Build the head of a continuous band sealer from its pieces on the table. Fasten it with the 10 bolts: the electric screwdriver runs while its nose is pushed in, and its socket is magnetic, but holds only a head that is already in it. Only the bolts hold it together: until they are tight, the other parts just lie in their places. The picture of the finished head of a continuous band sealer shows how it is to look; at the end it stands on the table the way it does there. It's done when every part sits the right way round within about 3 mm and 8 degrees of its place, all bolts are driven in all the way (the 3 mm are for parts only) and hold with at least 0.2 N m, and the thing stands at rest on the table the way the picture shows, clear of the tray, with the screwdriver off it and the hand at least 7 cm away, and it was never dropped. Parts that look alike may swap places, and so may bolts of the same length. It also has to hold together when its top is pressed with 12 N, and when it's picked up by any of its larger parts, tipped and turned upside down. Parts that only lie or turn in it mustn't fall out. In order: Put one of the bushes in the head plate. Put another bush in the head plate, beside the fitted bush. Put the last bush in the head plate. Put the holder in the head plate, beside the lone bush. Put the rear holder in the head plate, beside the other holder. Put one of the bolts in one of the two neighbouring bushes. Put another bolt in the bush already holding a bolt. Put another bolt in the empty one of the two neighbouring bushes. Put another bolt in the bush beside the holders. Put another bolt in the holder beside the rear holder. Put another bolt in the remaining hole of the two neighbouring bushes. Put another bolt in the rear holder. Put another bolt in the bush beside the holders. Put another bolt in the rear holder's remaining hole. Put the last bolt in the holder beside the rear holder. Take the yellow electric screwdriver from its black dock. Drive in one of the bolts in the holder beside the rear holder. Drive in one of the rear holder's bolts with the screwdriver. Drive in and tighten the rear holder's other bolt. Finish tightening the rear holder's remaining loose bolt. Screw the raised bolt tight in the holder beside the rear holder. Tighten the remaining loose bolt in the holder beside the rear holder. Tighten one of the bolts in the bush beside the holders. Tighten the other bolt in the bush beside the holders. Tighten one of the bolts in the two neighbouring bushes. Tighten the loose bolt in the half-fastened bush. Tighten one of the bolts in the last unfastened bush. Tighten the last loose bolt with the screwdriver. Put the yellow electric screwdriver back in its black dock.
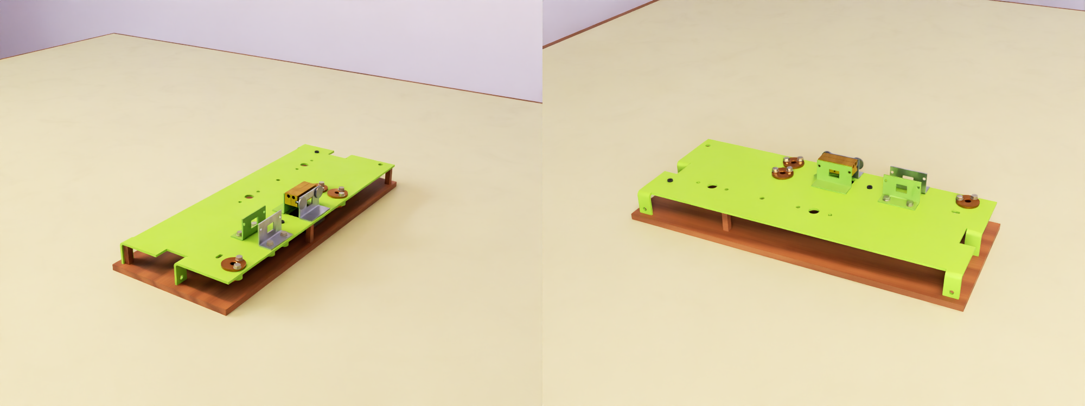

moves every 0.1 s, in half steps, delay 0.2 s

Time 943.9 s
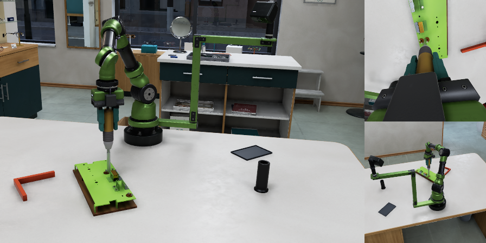C519 R447612548500600500409500459034e441537624

hold
hold
hold
hold
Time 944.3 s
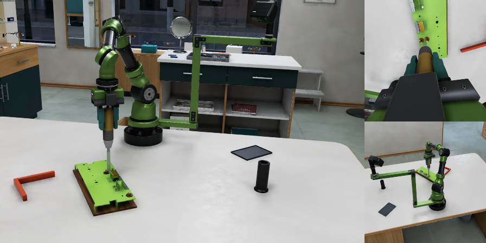C519 R447611548500600500409500458034e441537624

hold
R500492500
R500482500
R499470502
R495462503
